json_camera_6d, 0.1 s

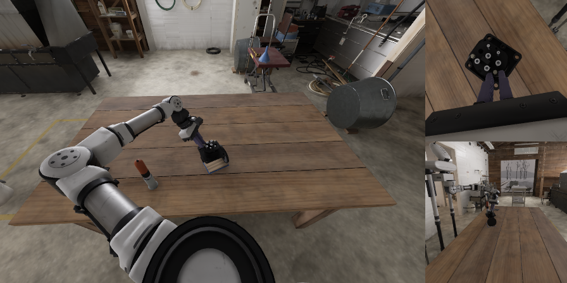R -52 10 722, 48 68 55, -27 71 -65, 12. Base. Camera 1472, 0 -67 -75
{"arm": {"position": [-0.052, 0.010, 0.722], "rotation": [0.834, -0.160, -0.528, -0.272, 0.714, -0.646], "gripper": 0.012}, "base": [0.000, 0.000, 0.000]}

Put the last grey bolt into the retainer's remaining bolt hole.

{"arm": {"position": [-0.063, -0.008, 0.706], "rotation": [0.834, -0.160, -0.528, -0.271, 0.714, -0.645], "gripper": 0.012}, "base": [0.000, 0.000, 0.000]}
